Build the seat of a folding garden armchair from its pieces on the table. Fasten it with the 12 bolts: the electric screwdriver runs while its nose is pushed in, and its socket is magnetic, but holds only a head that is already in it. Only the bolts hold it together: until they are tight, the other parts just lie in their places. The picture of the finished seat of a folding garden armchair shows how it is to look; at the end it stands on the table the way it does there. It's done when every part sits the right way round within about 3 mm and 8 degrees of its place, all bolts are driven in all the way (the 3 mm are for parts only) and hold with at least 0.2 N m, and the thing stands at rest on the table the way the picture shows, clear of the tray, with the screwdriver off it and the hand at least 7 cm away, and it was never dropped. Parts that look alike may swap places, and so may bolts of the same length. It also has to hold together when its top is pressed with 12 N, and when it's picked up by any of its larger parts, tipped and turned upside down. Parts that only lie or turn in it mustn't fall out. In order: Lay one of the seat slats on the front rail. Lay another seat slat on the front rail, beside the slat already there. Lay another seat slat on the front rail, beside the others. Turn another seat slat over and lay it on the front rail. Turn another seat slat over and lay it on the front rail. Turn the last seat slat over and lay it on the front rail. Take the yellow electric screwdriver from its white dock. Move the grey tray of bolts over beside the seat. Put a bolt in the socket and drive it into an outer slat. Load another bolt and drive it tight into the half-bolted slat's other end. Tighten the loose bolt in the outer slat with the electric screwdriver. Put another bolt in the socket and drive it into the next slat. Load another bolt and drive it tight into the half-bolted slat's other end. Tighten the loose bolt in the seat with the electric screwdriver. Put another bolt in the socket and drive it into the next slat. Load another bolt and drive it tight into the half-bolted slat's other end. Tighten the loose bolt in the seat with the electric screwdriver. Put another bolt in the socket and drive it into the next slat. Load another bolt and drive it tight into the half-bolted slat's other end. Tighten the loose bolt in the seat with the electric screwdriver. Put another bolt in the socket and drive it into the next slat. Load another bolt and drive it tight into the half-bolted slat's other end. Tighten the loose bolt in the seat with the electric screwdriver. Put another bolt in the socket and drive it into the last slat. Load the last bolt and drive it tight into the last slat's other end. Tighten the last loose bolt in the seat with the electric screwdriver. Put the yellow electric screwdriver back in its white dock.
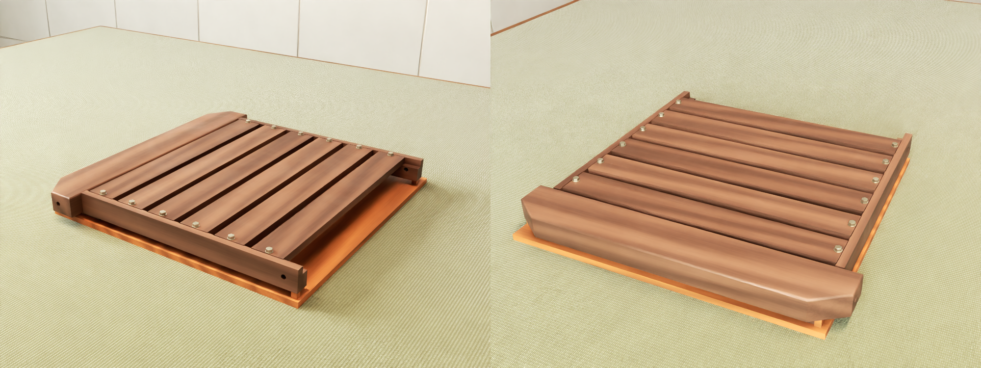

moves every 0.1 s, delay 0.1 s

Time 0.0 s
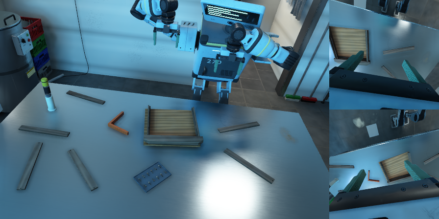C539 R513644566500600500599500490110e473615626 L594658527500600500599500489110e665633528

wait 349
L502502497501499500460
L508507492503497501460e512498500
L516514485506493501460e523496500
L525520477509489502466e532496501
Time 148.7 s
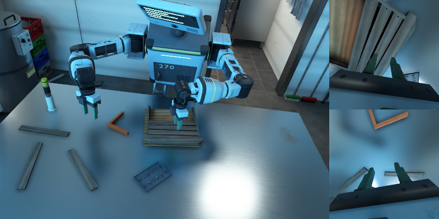C539 R422702474500600493575495434057e399659551 L533712478500600499527499404036e607659499

R470530502502532499500
R470530502502532499500e497507506
R470530502502531499500
R470529503502531498500
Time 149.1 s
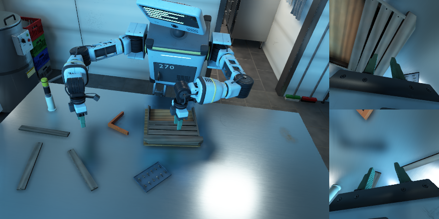C539 R409715475499600497537497407057e398662553 L533712478500600499527499404036e607659499

R470529503501531498500
R472526503501528499500
R478520503501521500500
R487512502501513500500
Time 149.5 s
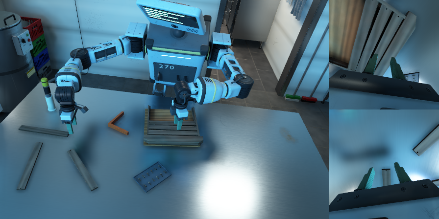C539 R396728477500600499491499400057e398667554 L533712478500600499527499404036e607659499

R495505501501506500500
R499501500
hold
hold
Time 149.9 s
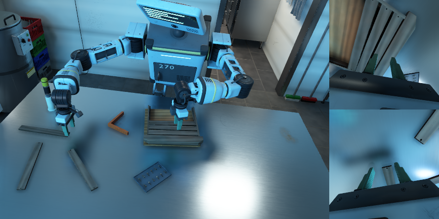C539 R395729477500600500486500401057e398667553 L533712478500600499527499404036e607659499

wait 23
R500500500500500500492
R494502500
R485504501
R475506501
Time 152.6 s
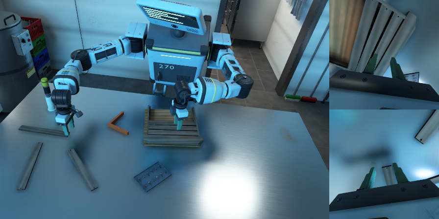C539 R392730477500600500486500401049e398667553 L533712478500600499527499404036e607659499

R468507501e502499497
R470508501
R475506501
R483506501
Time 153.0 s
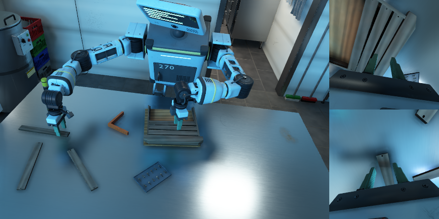C539 R381733477501600500486500401049e399668551 L533712478500600499527499404036e607659499

R487507501
R492506500
R496504500
R498502500
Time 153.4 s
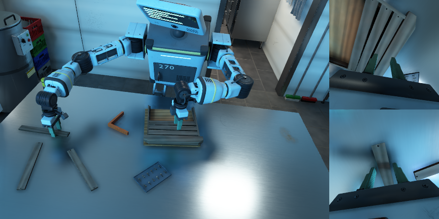C539 R376735478501600500486500401049e401669550 L533712478500600499527499404036e607659499

hold
hold
R500500500499500500467
hold
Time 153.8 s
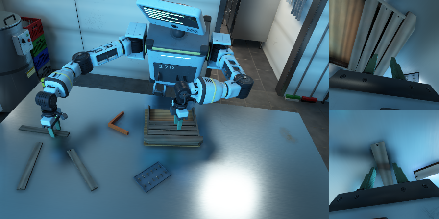C539 R376735478500600500486500401049e400669550 L533712478500600499527499404036e607659499

R500500501500500500500
hold
hold
hold
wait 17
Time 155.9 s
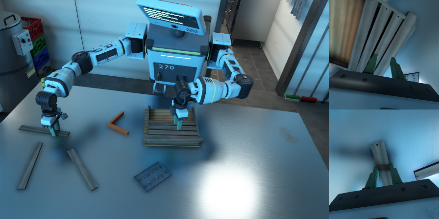C539 R376735478500600500486500401031e400669550 L533712478500600499527499404036e607659499

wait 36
R500499500
R500492499
R500483499
R505475498498498499500
R512472496496496498500
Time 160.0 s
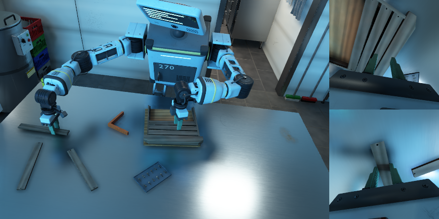C539 R377729477501600498487499401031e399667551 L533712478500600499527499404036e607659499

R526477491492492496500
R540484485487487493500
R549488482484484491500
R552489482482484491500e492501515
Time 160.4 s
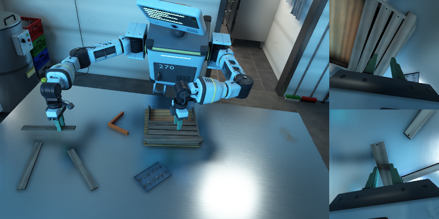C539 R392721472511598483504482402031e395666558 L533712478500600499527499404036e607659499

R553489482482484491500
R553489484482484491500
R554489484482483491500
R554488485482483491500
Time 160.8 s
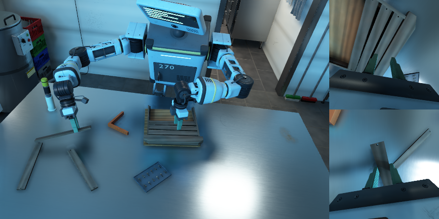C539 R414716464529588462522455413031e394668562 L533712478500600499527499404036e607659499

R555488487482483490500
R555488489482483490500e502509499
R555488491482483491500
R555487492482484491500
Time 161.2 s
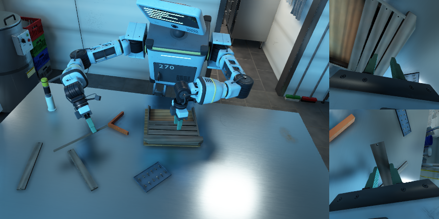C539 R438711459551571451534431436031e395672561 L533712478500600499527499404036e607659499

R555487494483484491500
R555487496483483491500 L500500500500500501516
R555486498482483491500e512518489 L499499499503498506500
R556486499482483491500 L498497498507495512500
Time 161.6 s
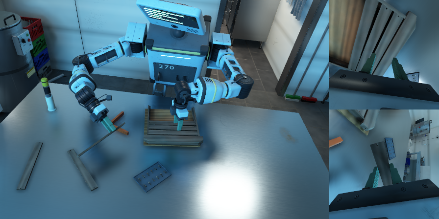C539 R461705457571550450537414465031e399680557 L533712478497600501528501404052e608660499

R555487501482484491500 L497494497511492520500
R555488503482483491500 L496492496513489526500
R554487505482483491500 L495491494514488529500
R554487506482483491500e529526483 L495490494515488530500
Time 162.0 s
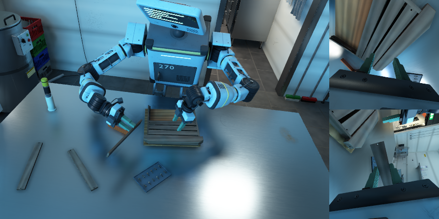C539 R485700457587528460529404498031e408691551 L531709476462591515536530412052e619668503

R553487507482483490500 L495489494515488530500
R551487508482483491500 L496488493515488529500
R547488508483485492500 L497487493515489529500e518528517
R541490507486487493500 L497487493515489530500
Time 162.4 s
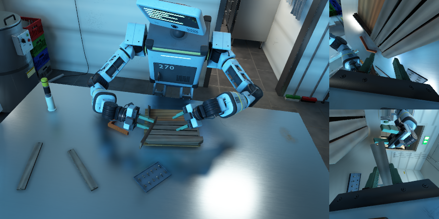C539 R507694460597507478514405529031e423701543 L529704474425562524530563429052e628681510

R530492505490491495500 L497486492515488530500
R519494503493494497500e516501492 L497486491515488530500
R510497502496497498500 L494486492514488528500
R505499501498498499500 L489487493513489526500
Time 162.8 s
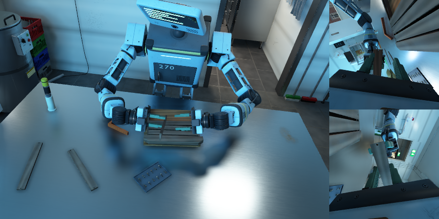C539 R516691462599500488505409541031e431703539 L528697470403520517508586449052e631695518

L483491496509493519500
L478495499505496511500
L478498501
L482500502501500501500e491501495
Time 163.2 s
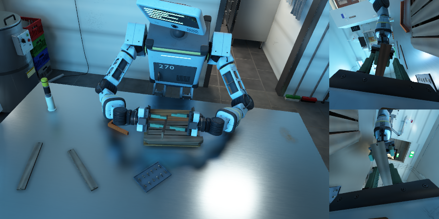C539 R517692462599499489504409541031e432703538 L520695469401500511495590457052e625703521

L488500502
L493500501500500500463
hold
hold
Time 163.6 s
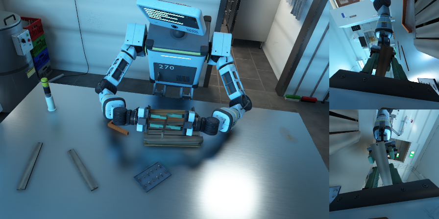C539 R517692462599500488504409541031e432703538 L516695469401499511495590458031e623703519

hold
hold
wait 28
R500500500500500500522
hold
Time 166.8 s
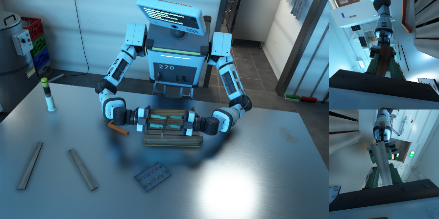C539 R517692462599500488504409541036e432703538 L516695469401500511495590458030e623703519

hold
hold
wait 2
R497500500
R489500501
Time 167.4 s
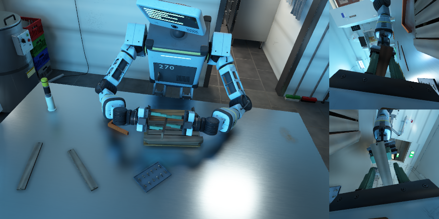C539 R517692462599500489504409541053e432703538 L516695469401500511495590458030e623703519

R478499502
R468499503500500501500
R462498504500500506500e474486509 L501502503498501498500
R460495505500500516500 L505506511495504492500
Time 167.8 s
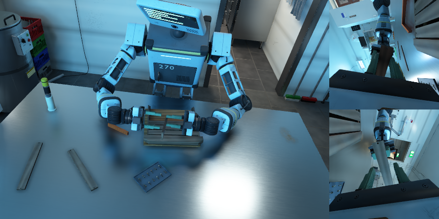C539 R504691463599503488508409541053e424701542 L517695470401501511496590457030e623703519

R462490506500500525500 L509510519491508486500
R464488506500501530500 L514514527486512480500
R465488506500501532500 L517518532483514476500
R465488507500501532500 L519519533482515474500
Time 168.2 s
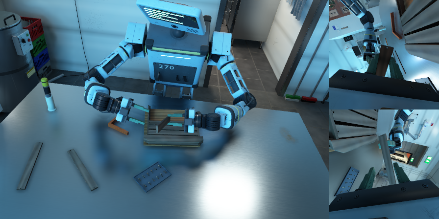C539 R490687466592537487539417541053e411683542 L521700478406525522509582443030e631694517

R465487507500500532500 L520519532483515473500e514467491
R464486507500500532500 L522518531483515473500
R464485508500501532500 L523517530483515474500
R464485509501501532500 L523517530483516474500
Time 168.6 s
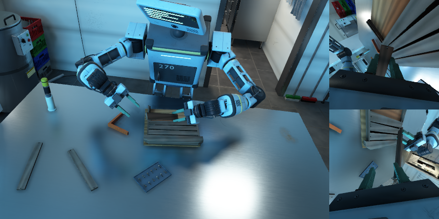C539 R475682469565575487573444540053e407665541 L530708492429565528521557421030e636681514

R464485509501501532500e501464495 L523515529482516474500
R464485509500500531500 L523513529482515474500
R467485508500500529500 L524513528483515474500
R474487506500500523500 L524514527483515474500e484481487
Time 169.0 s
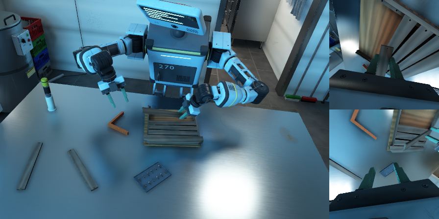C539 R459675473525596487591482538053e407652539 L540715504465592519517526405030e633672510

R483491504501500516500e503481499 L521515523484513476500
R492496502 L516513517488510482500
R498498500500500502500 L510510511493507489500
L505506505497503495500
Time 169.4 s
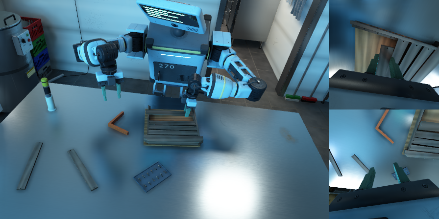C539 R453672475506599488593499538053e408647539 L548721513497600501504502400030e627668506

hold
R501500500
hold
hold
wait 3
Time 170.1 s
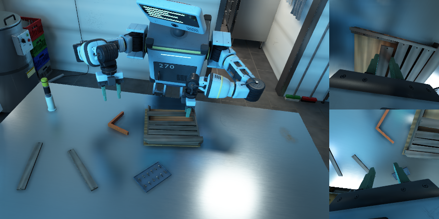C539 R453672475506599488593499538053e408647539 L549722514499600500503500400030e626668506

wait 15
L502503501500500501500
L505508502500500502500
L506510502500500503500
L505510501
L503509500
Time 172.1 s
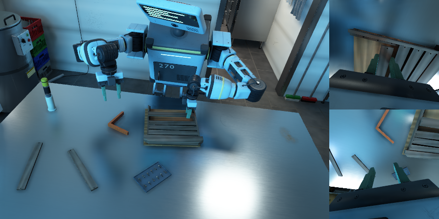C539 R453672475506599488593499538053e408647539 L551725514496600500503500400030e630670508

L501508500
L502505500
L504502500
L504501500
